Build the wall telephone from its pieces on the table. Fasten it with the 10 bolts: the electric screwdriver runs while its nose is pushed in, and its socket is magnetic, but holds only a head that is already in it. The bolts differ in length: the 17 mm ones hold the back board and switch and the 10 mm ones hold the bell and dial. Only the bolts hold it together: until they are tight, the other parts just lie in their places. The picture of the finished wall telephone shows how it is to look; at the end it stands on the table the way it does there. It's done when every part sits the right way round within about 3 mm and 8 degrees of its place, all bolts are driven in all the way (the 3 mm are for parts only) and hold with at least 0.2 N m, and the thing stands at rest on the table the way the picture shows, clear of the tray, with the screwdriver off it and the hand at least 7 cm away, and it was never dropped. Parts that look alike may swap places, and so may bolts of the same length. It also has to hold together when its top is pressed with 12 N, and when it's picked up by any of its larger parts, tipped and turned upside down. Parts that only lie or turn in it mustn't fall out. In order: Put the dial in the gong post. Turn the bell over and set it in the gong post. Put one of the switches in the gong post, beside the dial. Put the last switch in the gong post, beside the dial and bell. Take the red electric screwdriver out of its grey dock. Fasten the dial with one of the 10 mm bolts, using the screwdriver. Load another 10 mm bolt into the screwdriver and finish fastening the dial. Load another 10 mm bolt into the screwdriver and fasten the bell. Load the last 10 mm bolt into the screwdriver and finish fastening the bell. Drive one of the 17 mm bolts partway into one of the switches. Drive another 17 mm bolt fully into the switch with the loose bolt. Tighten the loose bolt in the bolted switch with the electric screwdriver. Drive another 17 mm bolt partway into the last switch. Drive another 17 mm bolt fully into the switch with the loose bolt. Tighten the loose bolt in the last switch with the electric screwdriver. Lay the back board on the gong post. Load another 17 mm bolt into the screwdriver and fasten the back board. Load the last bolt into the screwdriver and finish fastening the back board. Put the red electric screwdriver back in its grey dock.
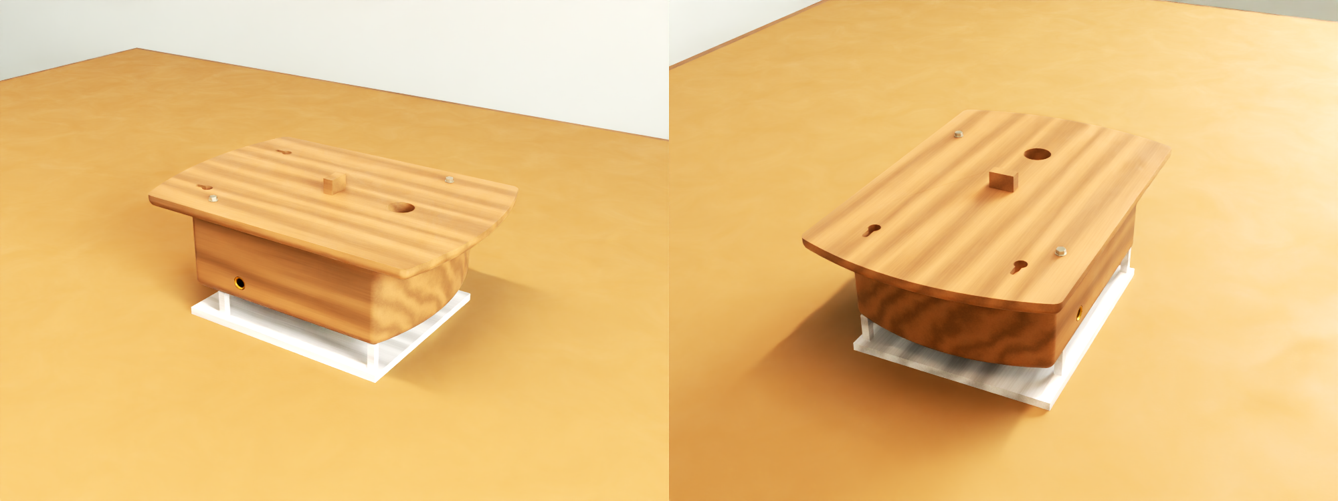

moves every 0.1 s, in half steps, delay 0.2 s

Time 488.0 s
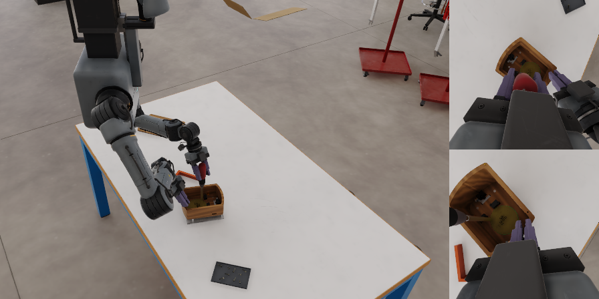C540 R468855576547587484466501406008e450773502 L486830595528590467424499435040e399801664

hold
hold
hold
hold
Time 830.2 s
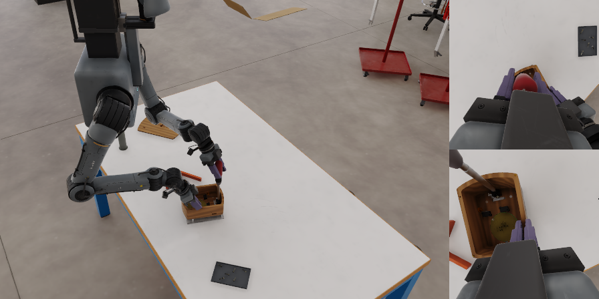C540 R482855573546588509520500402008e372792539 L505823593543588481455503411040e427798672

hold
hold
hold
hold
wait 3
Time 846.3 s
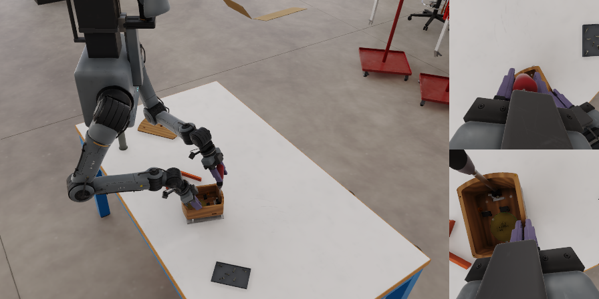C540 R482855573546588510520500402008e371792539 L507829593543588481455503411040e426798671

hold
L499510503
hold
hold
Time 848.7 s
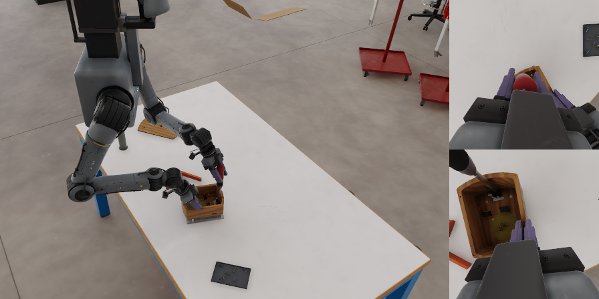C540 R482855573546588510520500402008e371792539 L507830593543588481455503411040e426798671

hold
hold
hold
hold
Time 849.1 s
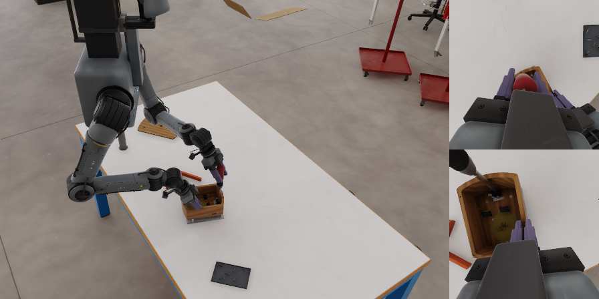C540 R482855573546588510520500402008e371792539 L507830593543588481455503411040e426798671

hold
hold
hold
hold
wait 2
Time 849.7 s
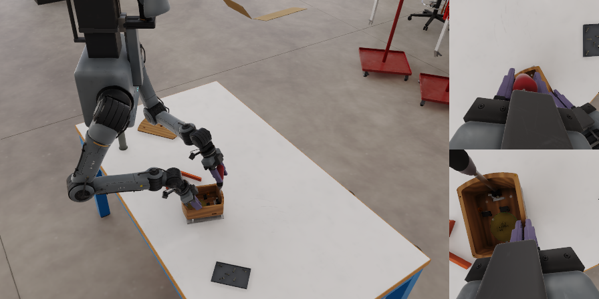C540 R482855573546588510520500402008e371792539 L507830593543588481455503411040e426798671

hold
hold
hold
hold
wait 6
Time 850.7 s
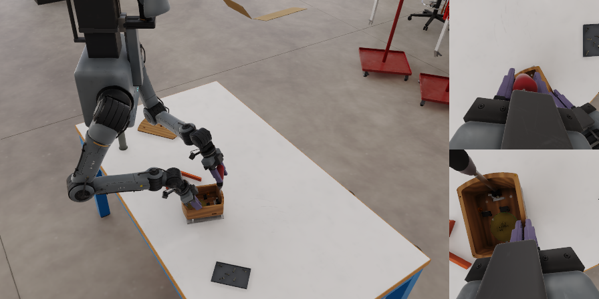C540 R482855573546588510520500402008e371792539 L507830593543588481455503411040e426798671

hold
hold
hold
hold
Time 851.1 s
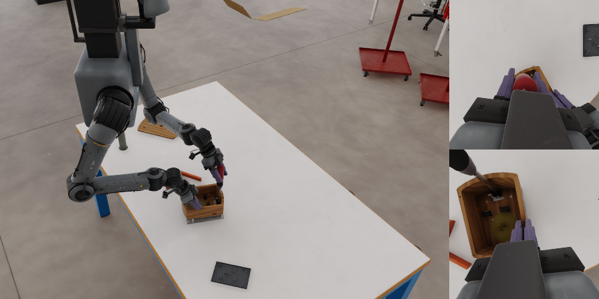C540 R482855573546588510520500402008e371792539 L507830593543588481455503411040e426798671

hold
hold
hold
hold
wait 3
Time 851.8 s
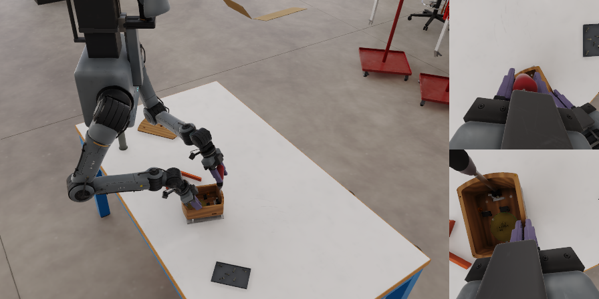C540 R482855573546588510520500402008e371792539 L507830593543588481455503411040e426798671

hold
hold
hold
hold
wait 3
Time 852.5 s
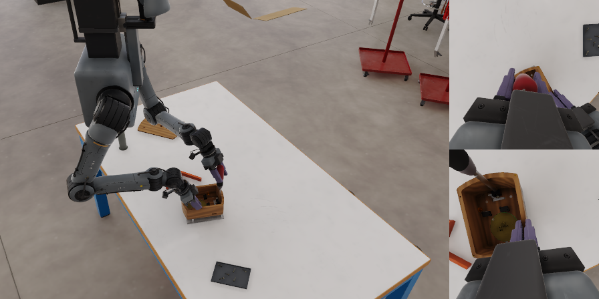C540 R482855573546588510520500402008e371792539 L507830593543588481455503411040e426798671

hold
hold
hold
hold
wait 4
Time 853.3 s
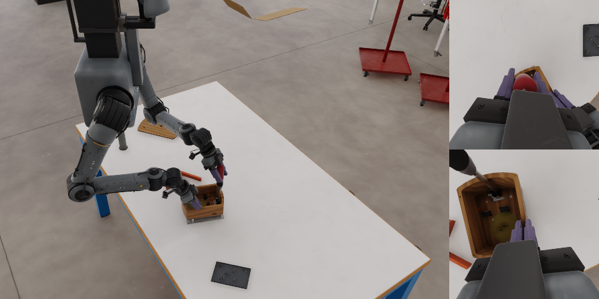C540 R482855573546588510520500402008e371792539 L507830593543588481455503411040e426798671

hold
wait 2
L498508501
L498502501
L499498503502496499500
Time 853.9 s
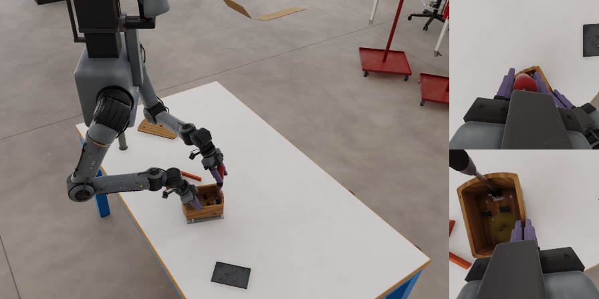C540 R482855573546588510520500402008e371792539 L507830593543588481455503411040e426798671

L500500504500488500500
L500500504500484500500
L499496503502490499500
L498486501
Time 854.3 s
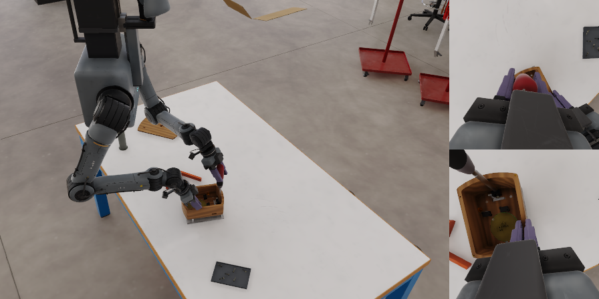C540 R482855573546588510520500402008e371792539 L507829593544588483460502408040e428798672

L500472500
R497506499 L502454499
R497500499 L500438500
R500490496 L500430500
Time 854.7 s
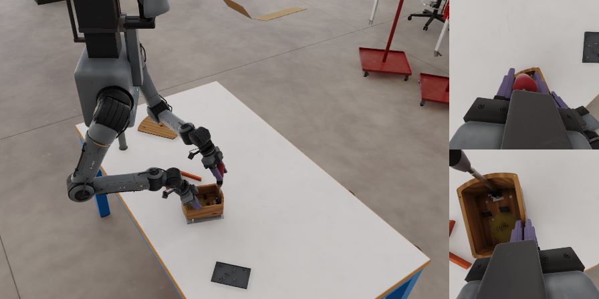C540 R482855573546588510520500402008e372792539 L507825594544589485463503407040e431797672

R506478490498498501500 L500436500
R514476480497492502500 L502452499
R524482470495486503500 L502474499
R534492455491482505500 L500492500
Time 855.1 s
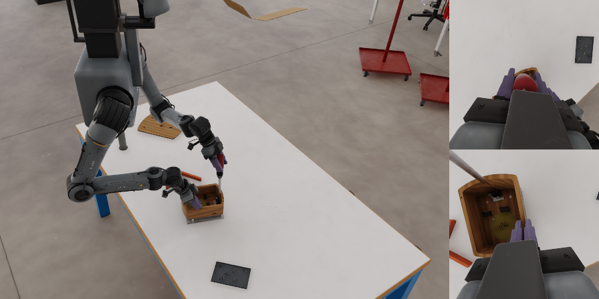C540 R483852571545589509521499402008e372792538 L507811594545588485463503407040e435795671

R545506442488478507500
R549518433488474507500
R551522429488470507500
R551524429488470507500 L500498500
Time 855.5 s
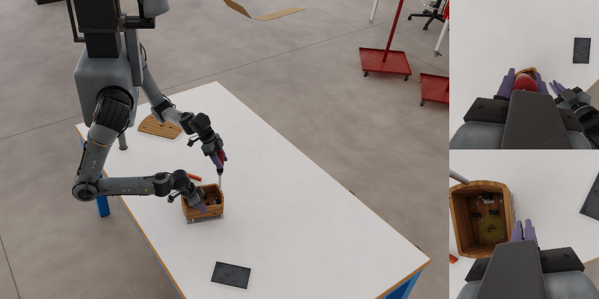C540 R491852560540591509536493407008e381797546 L507809594545588485463503407040e435795671

R551524429489470509500
R549526428492470509500
R544526428496468509500
R539526427498468508500
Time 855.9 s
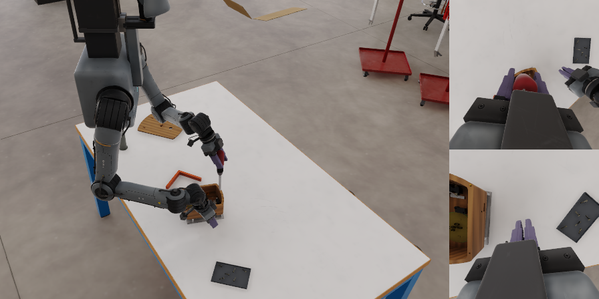C540 R502857545533594510557489419008e401801549 L507809594545588485463503407040e435795671

R540528429501468509500 L500500500498500501500
R539528427502468511500
R541528426501468509500
R537528428501468509500
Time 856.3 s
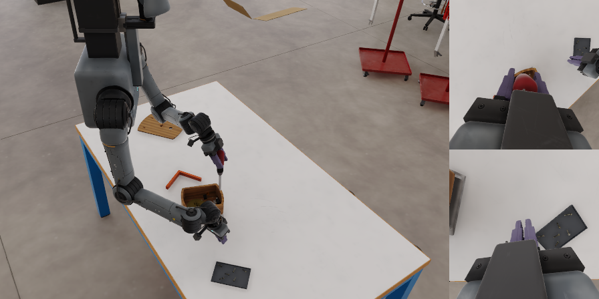C540 R511864529523596516576493435008e423800539 L507809594544588485463503407040e434795670

R532526435501472509500
R528520449501478506500 L500498500
R518514467500486504500
R509510479499492503500
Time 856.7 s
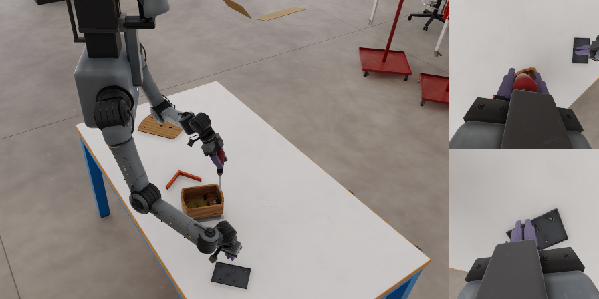C540 R519870514512597521589499455008e439791524 L507809594544588485463503407040e435795670

hold
hold
hold
hold
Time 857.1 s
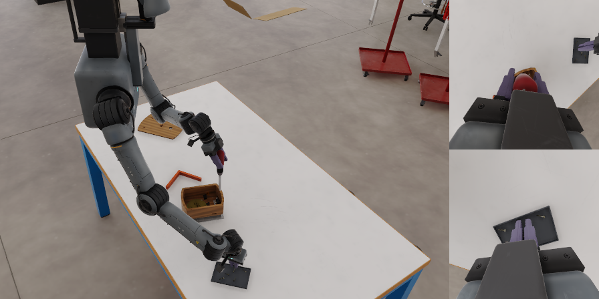C540 R521871510509597522592500460008e442789521 L507809594544588485463503407040e435795670

hold
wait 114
R502504499
R503512501500498500500
R504520502500496500500
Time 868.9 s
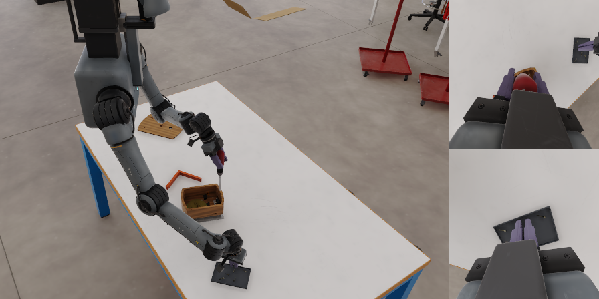C540 R521871510510597522591500459008e442789521 L507809594544588485463503407040e434795670

R504524500500496500500
R503522498
R502516499
R501512502
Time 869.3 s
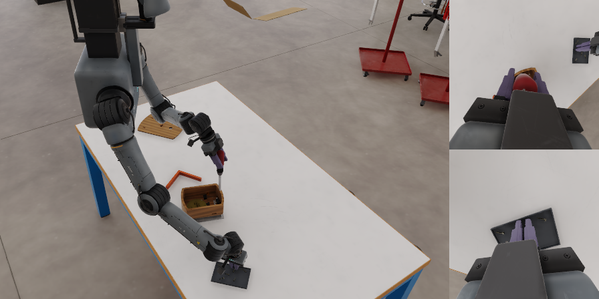C540 R521876510509597522592500462008e444788520 L507809594544588485463503407040e435795670

hold
hold
hold
hold
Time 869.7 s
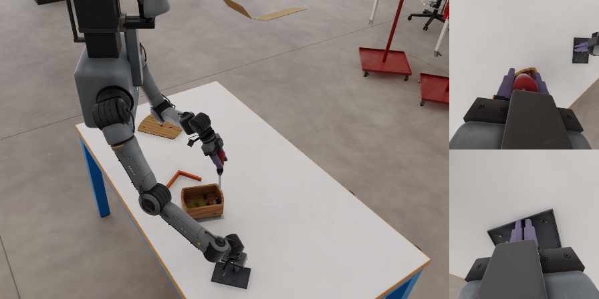C540 R522878510509597522592500462008e445787520 L507809594544588485463503407040e435795670

R500500500
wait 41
R500500500500500500492
hold
hold
hold
hold
hold
hold
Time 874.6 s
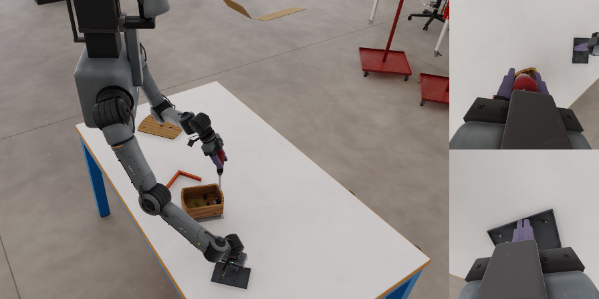C540 R521878510509597522592500462001e445787520 L507809594544588485463503407040e434795670

hold
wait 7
R500494500
R500486500
R501476506500506500500e490510515
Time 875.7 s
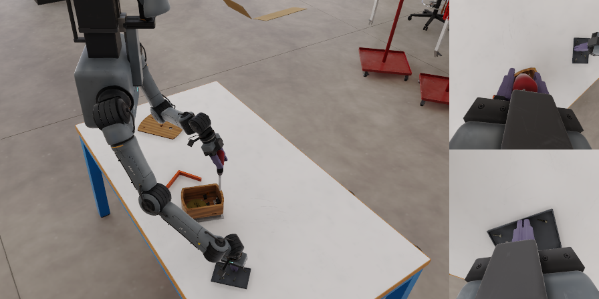C540 R521878510509597522592500462002e444788520 L507809594544588485463503407040e434795670

R504470514500512500500
R505470529499522503500 L500502504500504496500
R506472543498532504500 L500506507497508490500
R509478555496544505500 L497512515493514483500
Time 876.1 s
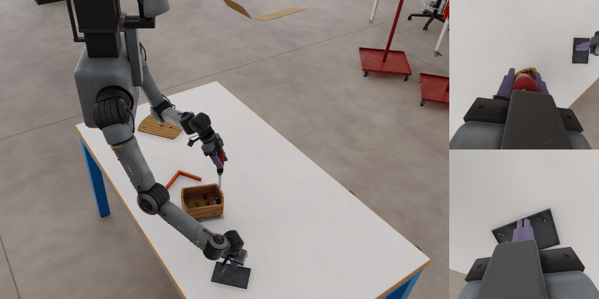C540 R522872512510597521590500455002e441791525 L507809594544588484462503407040e434795671

R508484562497550506500 L497518523491518475500
R510484566498552504500 L495524528488524468500
R512486565496554505500 L495526531485530462500
R509486564496554505500 L491526533484530461500
